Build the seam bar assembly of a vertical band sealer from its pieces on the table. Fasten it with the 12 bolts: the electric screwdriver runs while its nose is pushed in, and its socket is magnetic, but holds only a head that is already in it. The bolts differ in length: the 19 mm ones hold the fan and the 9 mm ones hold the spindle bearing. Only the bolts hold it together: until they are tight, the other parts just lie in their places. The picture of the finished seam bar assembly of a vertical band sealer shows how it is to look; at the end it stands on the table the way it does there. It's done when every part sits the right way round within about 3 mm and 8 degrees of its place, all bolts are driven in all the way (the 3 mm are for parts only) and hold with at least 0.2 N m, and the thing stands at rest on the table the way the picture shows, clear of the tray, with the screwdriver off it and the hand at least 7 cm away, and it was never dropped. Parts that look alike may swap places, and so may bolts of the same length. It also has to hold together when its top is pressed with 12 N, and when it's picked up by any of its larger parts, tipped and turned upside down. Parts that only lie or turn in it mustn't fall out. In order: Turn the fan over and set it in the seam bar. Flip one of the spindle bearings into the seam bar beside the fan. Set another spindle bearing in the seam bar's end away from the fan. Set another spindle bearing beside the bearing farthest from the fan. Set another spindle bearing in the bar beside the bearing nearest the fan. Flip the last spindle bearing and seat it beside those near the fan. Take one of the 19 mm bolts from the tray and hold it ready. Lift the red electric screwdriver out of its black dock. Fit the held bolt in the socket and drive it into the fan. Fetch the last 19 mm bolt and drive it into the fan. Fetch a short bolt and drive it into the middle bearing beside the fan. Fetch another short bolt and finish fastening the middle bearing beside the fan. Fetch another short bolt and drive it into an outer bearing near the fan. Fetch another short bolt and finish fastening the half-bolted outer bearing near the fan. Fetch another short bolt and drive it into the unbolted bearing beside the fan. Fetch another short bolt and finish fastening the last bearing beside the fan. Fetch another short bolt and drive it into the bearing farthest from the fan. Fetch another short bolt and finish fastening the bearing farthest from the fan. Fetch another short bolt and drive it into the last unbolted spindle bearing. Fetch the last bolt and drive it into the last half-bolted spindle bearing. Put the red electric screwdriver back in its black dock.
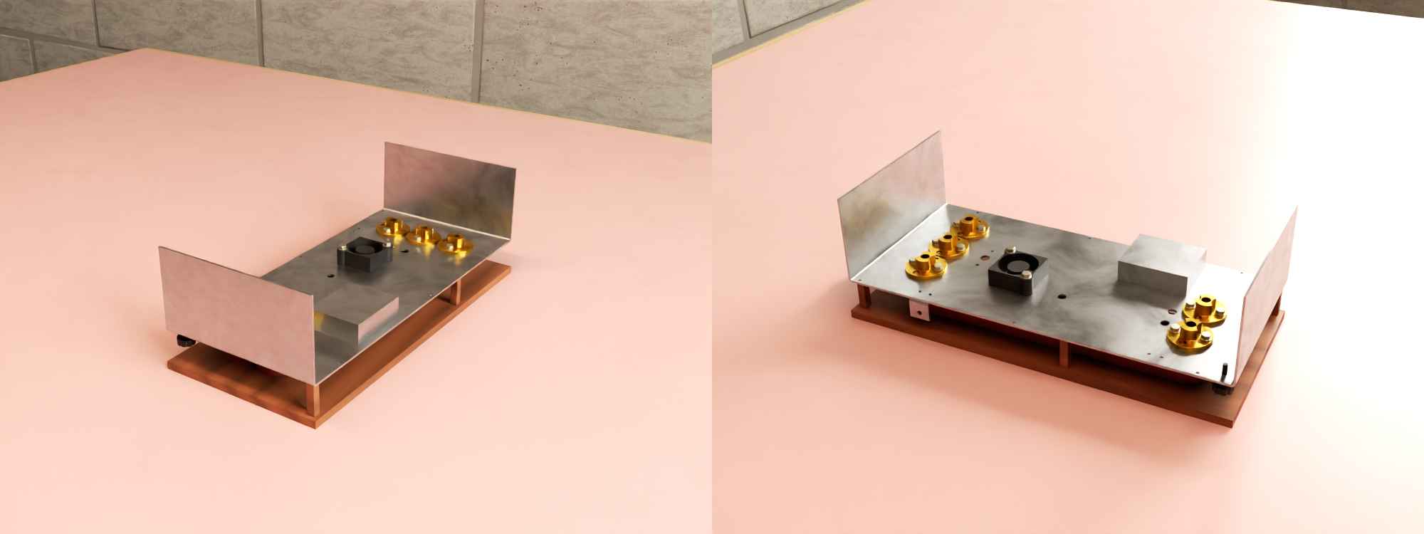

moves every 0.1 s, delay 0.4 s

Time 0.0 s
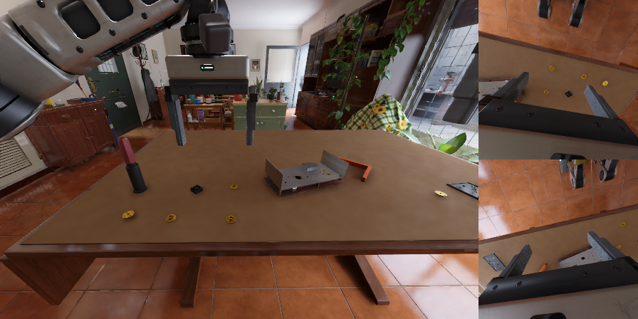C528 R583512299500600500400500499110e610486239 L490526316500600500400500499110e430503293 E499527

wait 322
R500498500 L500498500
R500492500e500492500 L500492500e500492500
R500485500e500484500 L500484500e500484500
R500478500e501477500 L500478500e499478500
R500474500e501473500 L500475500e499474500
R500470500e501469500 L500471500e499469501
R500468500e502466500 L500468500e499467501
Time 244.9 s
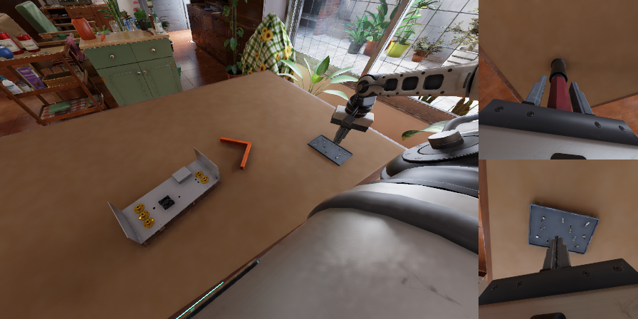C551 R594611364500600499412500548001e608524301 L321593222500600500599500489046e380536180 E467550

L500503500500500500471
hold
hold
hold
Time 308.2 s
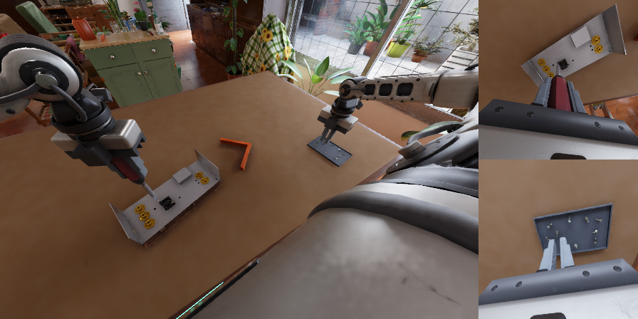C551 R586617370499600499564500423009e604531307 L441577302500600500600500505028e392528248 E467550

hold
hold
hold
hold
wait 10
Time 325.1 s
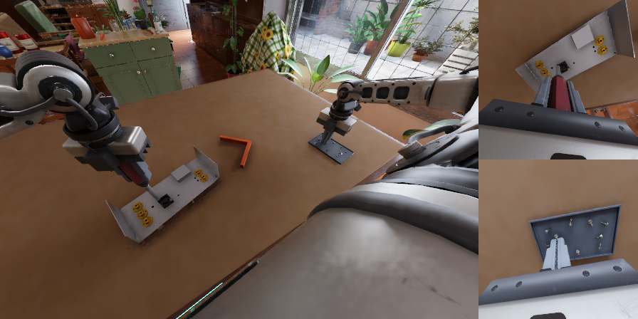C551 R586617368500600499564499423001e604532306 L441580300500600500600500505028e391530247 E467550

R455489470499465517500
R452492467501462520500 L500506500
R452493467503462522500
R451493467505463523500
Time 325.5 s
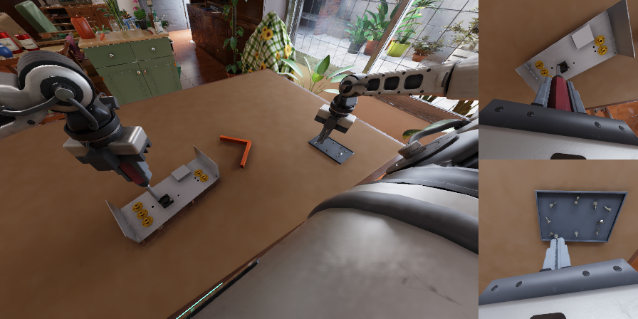C551 R577611362489599496580506441001e604525304 L441580300500600500600500505028e392530248 E467550

R449494467508464523500
R450494467510465524500
R452495466512466526500 L500506501
R453495466515467527500
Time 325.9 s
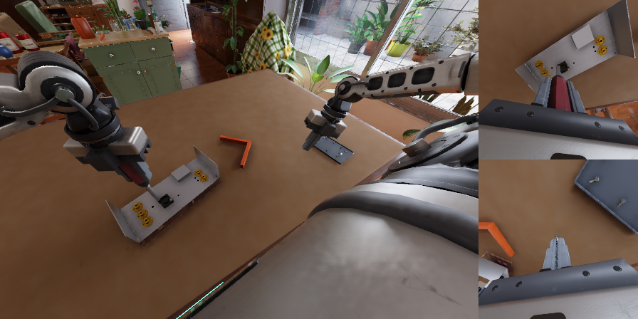C551 R556607348465593486594534491001e605519302 L441580300500600500600500505028e392530248 E467550

R453494467517469527500 L500506500
R452493468519472528500
R450493467521474529500 L500507500
R450493468522476529500
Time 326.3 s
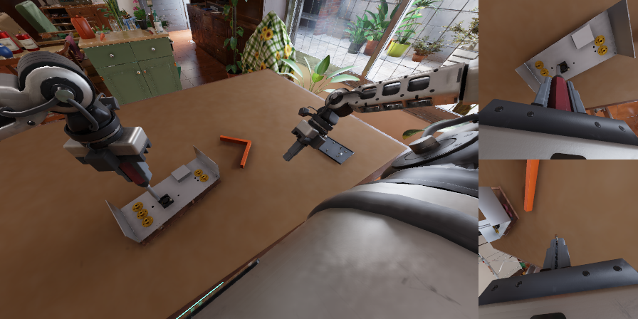C551 R535604333443579477566561543001e606521301 L441580300500600500600500505028e392530248 E467550

R450493470524478530500
R450493471525480530500
R450493470525483529500
R454493471523487527500
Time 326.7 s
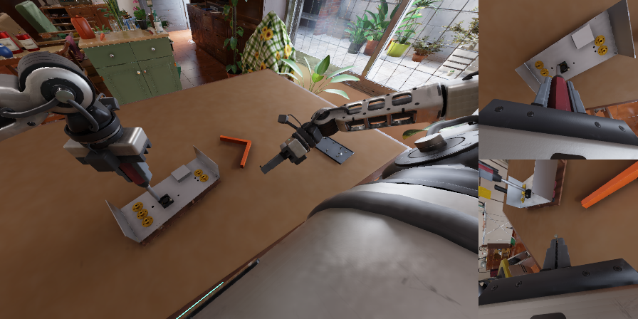C551 R514601319425558469514560579001e606527303 L441581300500600500600500505028e392531248 E467550

R461493475519491522500
R470495482513494515500
R479498487507497508500
R488500493503499504500
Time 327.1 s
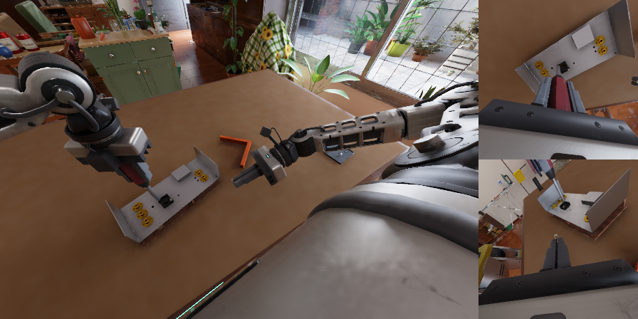C551 R492598306413534464471524593001e601541308 L441581300500600500600500505028e392531248 E467550

R495500497
L500506501
L500506501
hold
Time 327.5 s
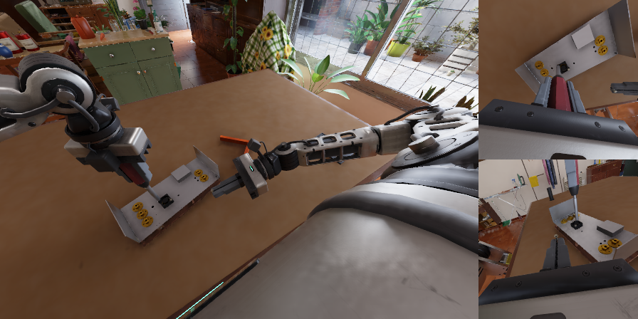C551 R481596298410523462461501592001e596554310 L441581300500600500600500505028e392531248 E467550

L500506500
hold
L500507500
hold
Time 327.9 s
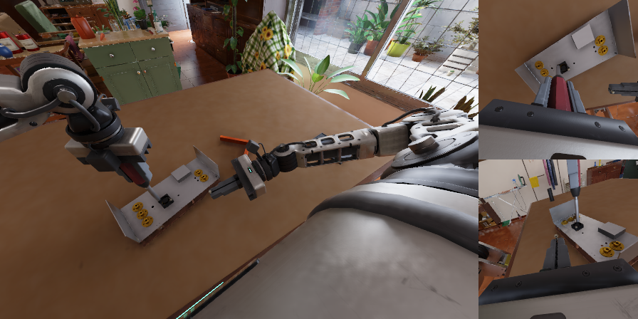C551 R480596298410523462461501592001e595555310 L441581300500600500600500505028e392531248 E467550

hold
L500506500
hold
L500505501
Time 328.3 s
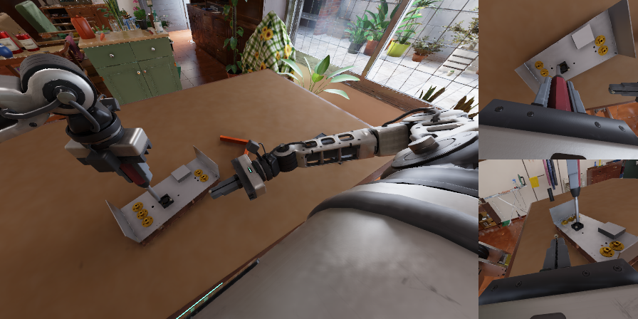C551 R480596298410523462461501592001e595555310 L441581300500600500600500505028e392531248 E467550

hold
L500506500
hold
hold
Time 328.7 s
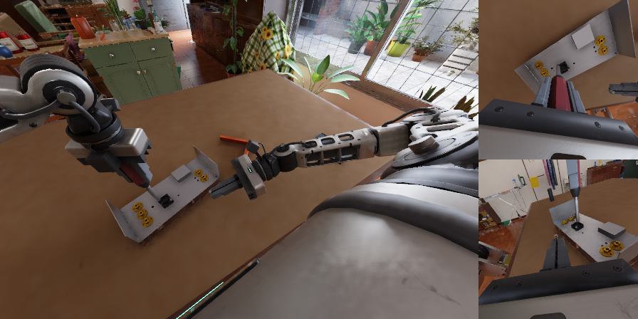C551 R480596298410523462461501592001e595555310 L441581300500600500600500505028e392531248 E467550

hold
hold
L500506501
hold
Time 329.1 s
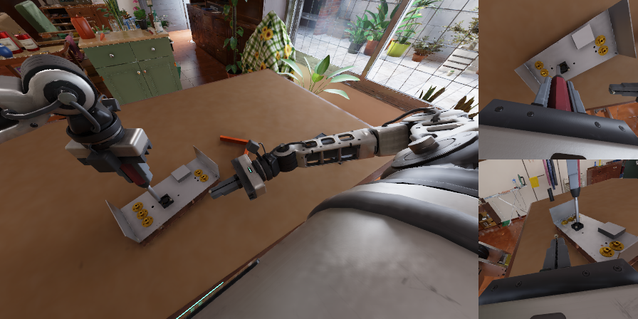C551 R480596298410523462461501592001e595555310 L441581300500600500600500505028e392531248 E467550

L500506500500500500500
hold
hold
hold
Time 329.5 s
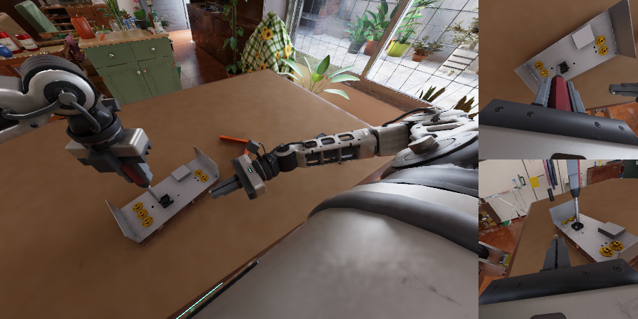C551 R480596298410523462461501592001e595555310 L441581300500600500600500505028e392531248 E467550

hold
hold
hold
hold
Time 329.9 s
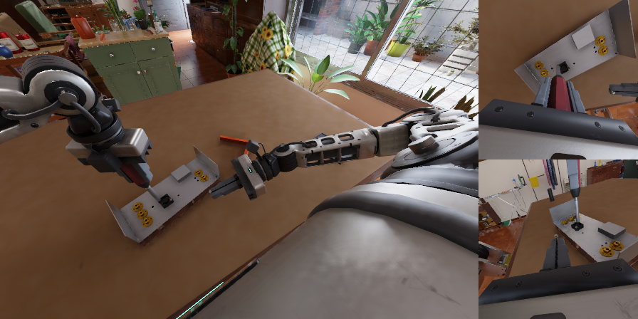C551 R480596298410523462461501592001e595555310 L441581300500600500600500505028e392531248 E467550

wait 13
L500501500
L500496500
L503493500
L507491500
L515489500
L519493499
L517497499
L512499499
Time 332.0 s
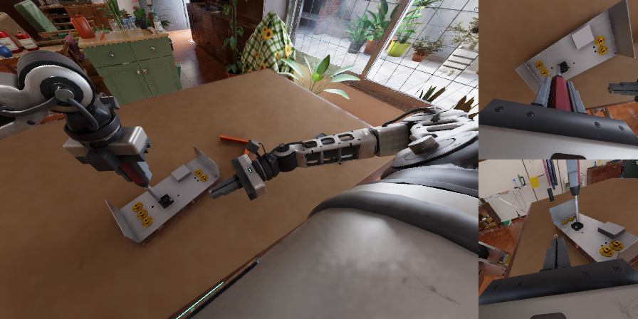C551 R480596298410523462461501592001e595555310 L441580300500600500600500505028e392530248 E467550

L506500500
L502500500
hold
hold
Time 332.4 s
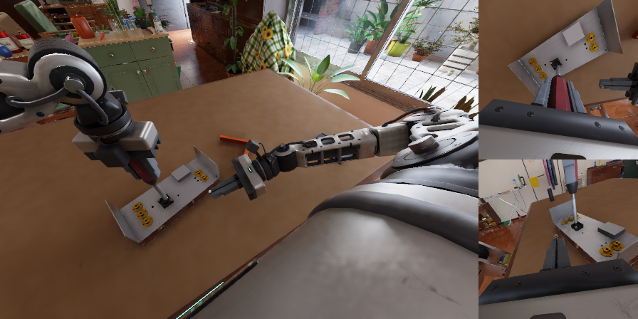C551 R480596298410523462461501592001e595555310 L448577300500600500600500505028e395529251 E467550

Le500507500
Re499498502
hold
hold
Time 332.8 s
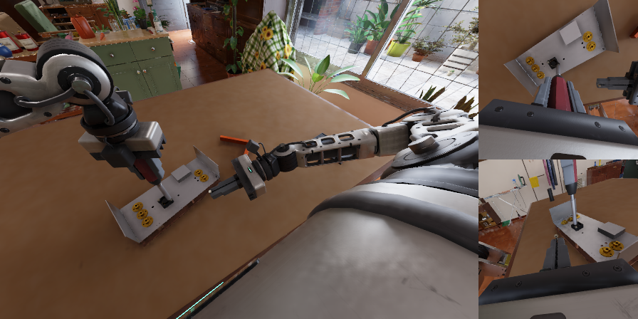C551 R480596298410523462461501592001e595555310 L449577300500600500600500505028e396529252 E467550

hold
hold
hold
hold
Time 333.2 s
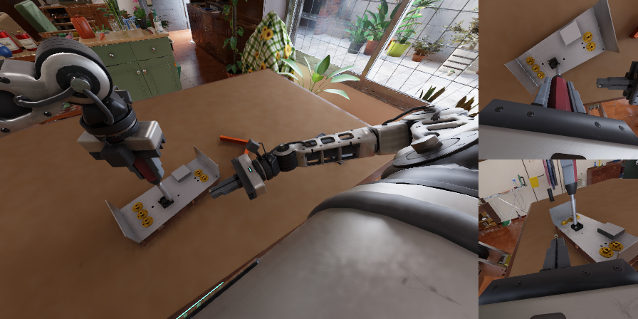C551 R480596298410523462461501592001e595554310 L449577300500600500600500505028e396530252 E467550

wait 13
L501501501
L501502502
L501502501
L500502500
L500502500
L500502500
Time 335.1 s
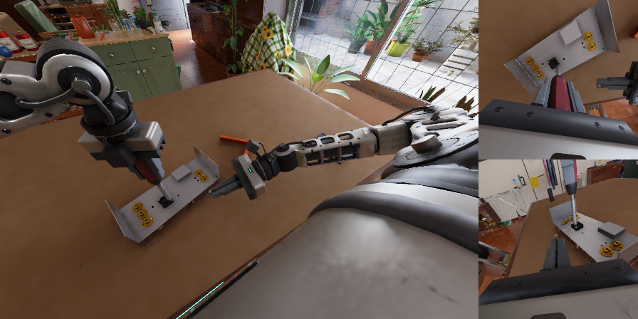C551 R480596298410523462461501592001e595554310 L450577300500600500600500505028e396530252 E467550

L500502500
L500502500
hold
hold
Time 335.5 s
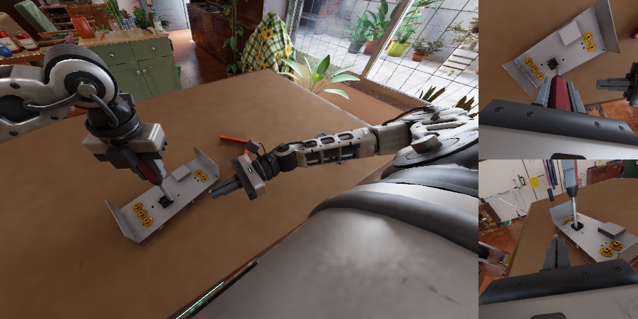C551 R480596298410523462461501592001e595554310 L450579300500600500600500505028e396530252 E467550

hold
hold
Le500505500
hold
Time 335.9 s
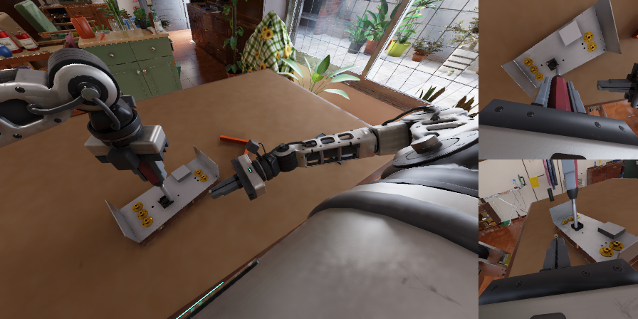C551 R480596298410523462461501592001e595554310 L450580300500600500600500505028e396531252 E467550

L500501500
L500503500
L500504500
L500505500
L500505500
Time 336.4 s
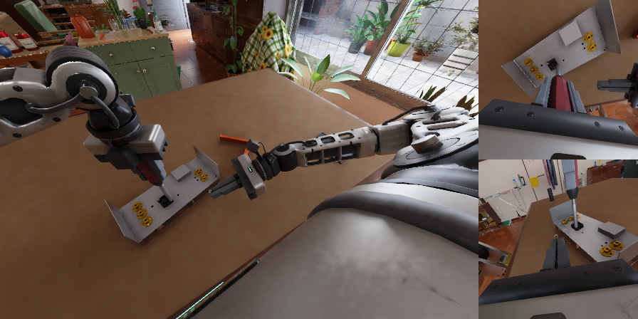C550 R482593300410523462461501592001e597551312 L452576302500600500600500505028e398529254 E467550

L500505500
L500505500
hold
L500505500
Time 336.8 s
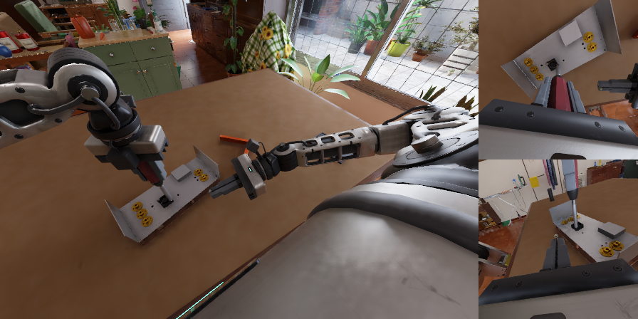C550 R482593300410523462461501592001e597551312 L452577302500600500600500505028e398529254 E467550

L500506500
hold
hold
L500505500
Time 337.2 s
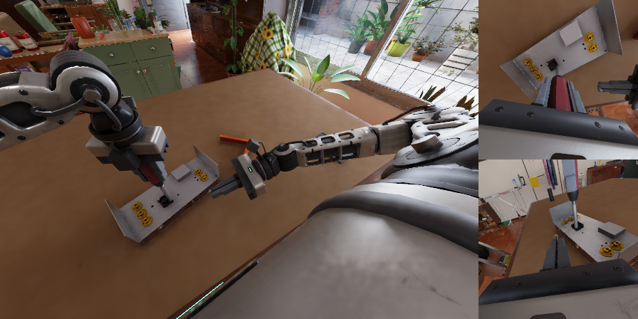C550 R482593300410523462461501592001e597551312 L452577302500600500600500506028e398529254 E467550

hold
L500506500
hold
L500505500
hold
hold
L500506500
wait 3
L500505500
hold
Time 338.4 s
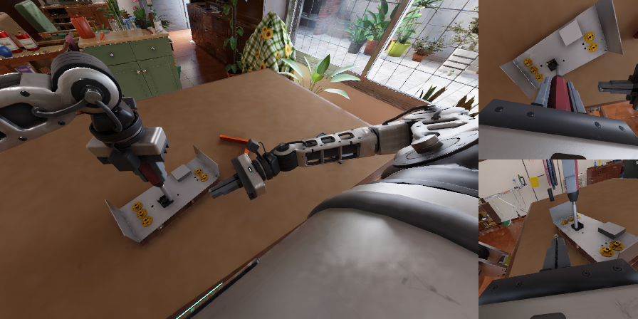C550 R482593300410523462461501592001e597551312 L452578302500600500600500505028e398530254 E467550

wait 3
Le500509499
hold
L500506500
hold
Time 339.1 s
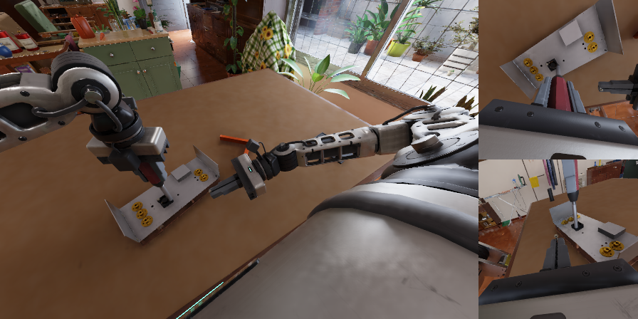C550 R482593300410523462461501592001e597551312 L452578302500600500600500505028e398530254 E467550

hold
hold
hold
hold
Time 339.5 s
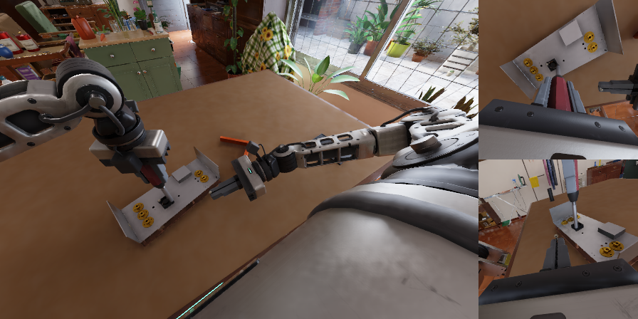C551 R480597298410523462461500592001e595555310 L450582301500600500600500505028e396536253 E467550

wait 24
L500505500
L500500500
L500494500
L502490500
L506484499
L513478498500501499500
L520477498500502500500
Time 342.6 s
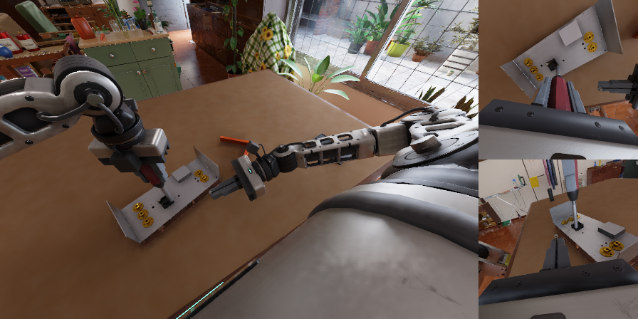C551 R480597298410523462461501592001e595555310 L450581301500600500600500505028e396535253 E467550

L529477497500503500500
L536479496500503500500
L539481495500503500500
L539483495500503500500
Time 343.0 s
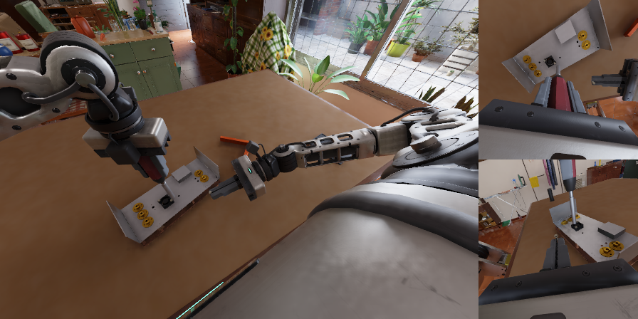C551 R480597298410523462461501592001e595555310 L454574300501600500600499504028e398532254 E467550

L535487496500503499500
L529491496500502499500
L519495498
L512498499500501500500
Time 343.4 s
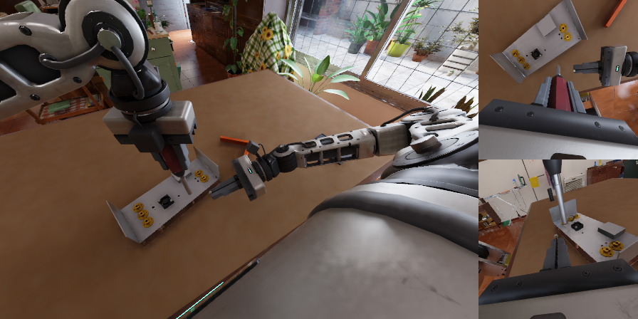C551 R480597298410523462461501592001e595555310 L469565298500600500600500500028e406527261 E467550

hold
hold
hold
hold
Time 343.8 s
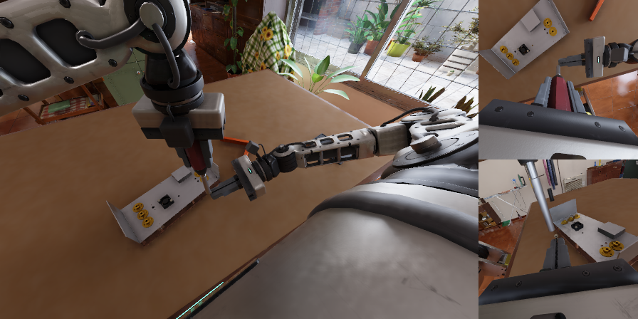C551 R480597298410523462461501592001e595555310 L480562297501600500600499497028e415524267 E467550

Le499495499
hold
hold
hold
hold
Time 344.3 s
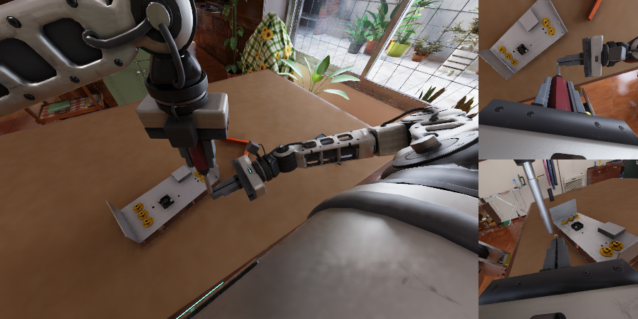C551 R480597298410523462461501592001e595555310 L481562297501600500600499496028e416523267 E467550

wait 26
L500500500500501500500
L500500502500504500500
L499501503500507500500
L499502503500509500500
L499503503501509500500
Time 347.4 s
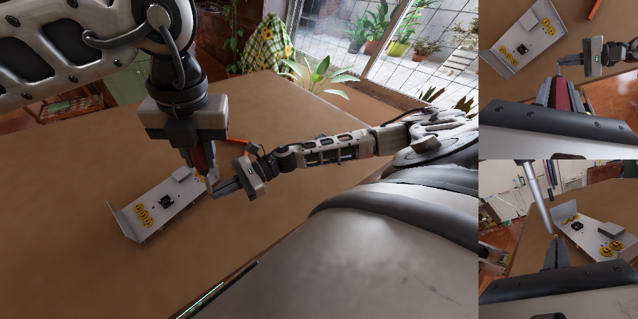C551 R480597298410523462461501592001e595555310 L481563297501600500600499496028e416523267 E467550

L499502502
L499501501
L500502500
L500502500
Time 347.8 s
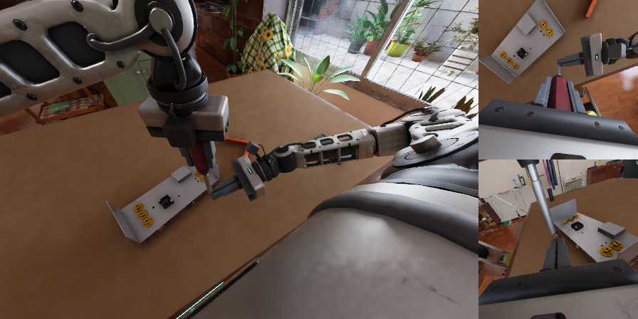C551 R480597298410523462461501592001e595555310 L480563298501600500599499487028e416523267 E467550

L500502500
L500502500500499500500
L500501500500492500500
L500500500500487500500
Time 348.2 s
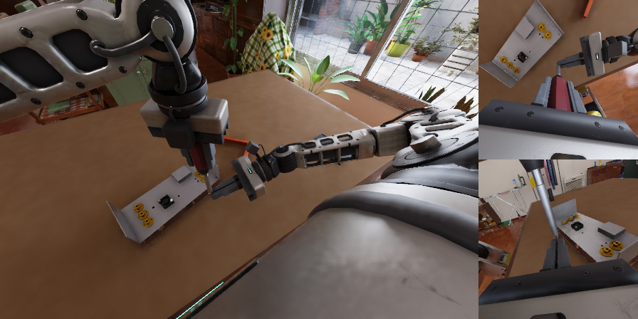C551 R480597298410523462461501592001e595555310 L480565298501600501599499483028e416524267 E467550

L500499500500495500500
L500499500500507500500
L500499500500514500500
L501500500500517500500
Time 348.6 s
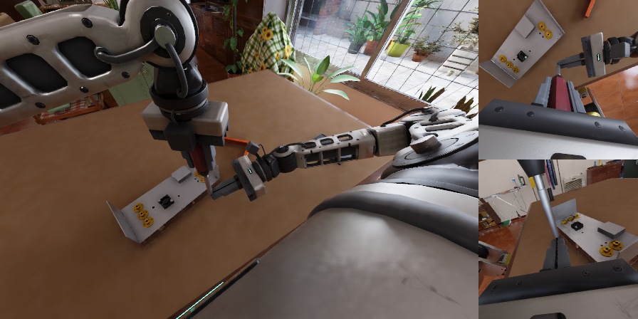C551 R480597298410523462461501592001e595555310 L480566298501600500599499488028e416524267 E467550

L501500500500514500500
L501499500500508500500
L500499500500497499500
L500499500500489499500
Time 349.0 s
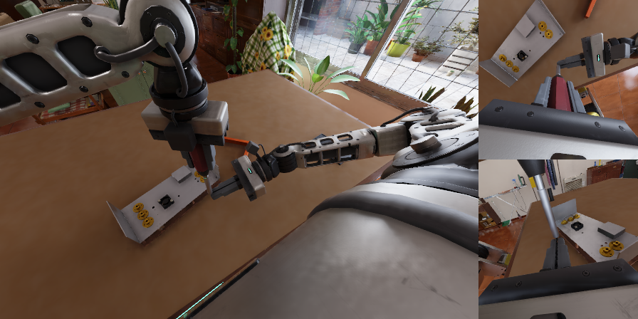C551 R480597298410523462461501592001e595555310 L480566298501600500599499483028e416524267 E467550

L500500500500490500500
hold
hold
hold
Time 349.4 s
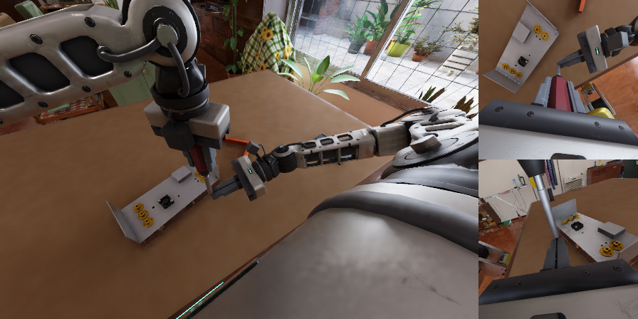C551 R480597298410523462461501592001e595555310 L480566298500600500596500473028e416524267 E467550

Le498489497
hold
hold
hold
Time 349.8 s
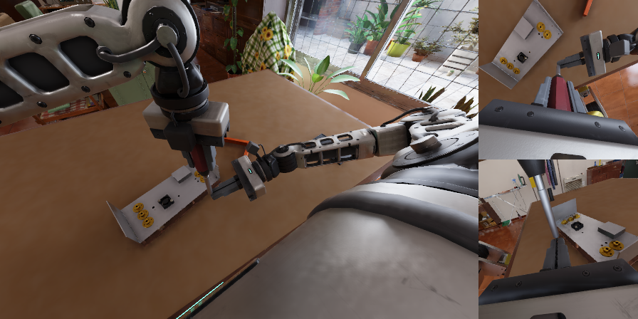C551 R480597298410523462461501592001e595555310 L480566298500600500598500481028e416524267 E467550

hold
hold
hold
hold
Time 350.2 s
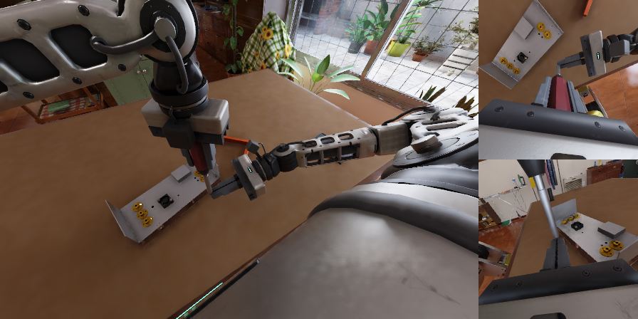C551 R480596298410523462461501592001e595554310 L480565298500600500598500481028e416520266 E467550

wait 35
R500500500500500500515
R500500500500500500508
hold
hold
R501500500 L499498500
R506500502501500499500 L496496500
R513500505501499498500 L490494499
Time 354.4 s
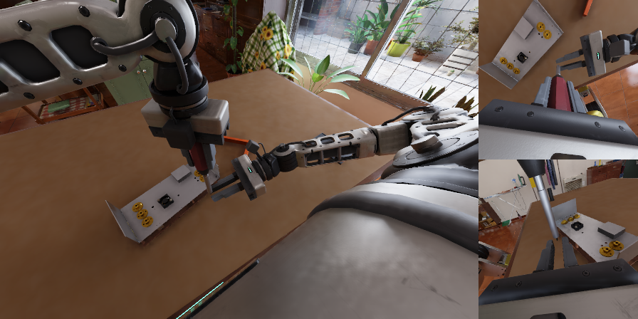C551 R480596298410523462461501592011e595554310 L480565298500600500598500481028e416520267 E467550

R523502510502499495500 L482494497
R532504515503500490503 L473496495
R538505518504500485503 L463500494
R542506520505500482495 L455503494
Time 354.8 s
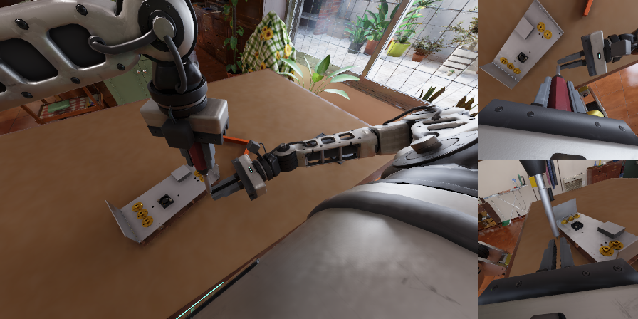C551 R481596298410524462461500592009e595554310 L479564298500600500598500481028e415520266 E467550

R546506522506500479500 L451506493
R548505522507500478500 L451509493
R549505522507500478500 L452514493
R550506522507500478500 L453517494
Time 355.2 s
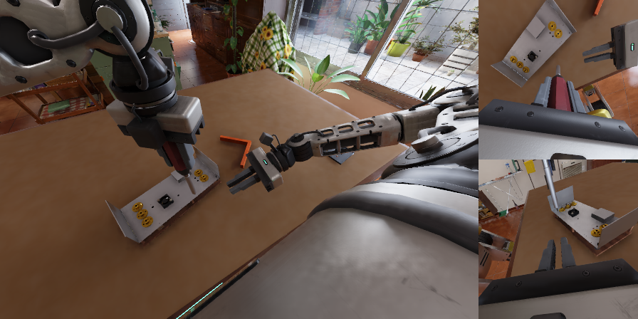C551 R494598304415537463461502592012e601541308 L468563297501600500598499481028e406521261 E467550

R552505522507500477500 L461519496
R552504522508501477500 L471520498
R552504523508501478500 L482517499
R551505524507501478500 L491511499
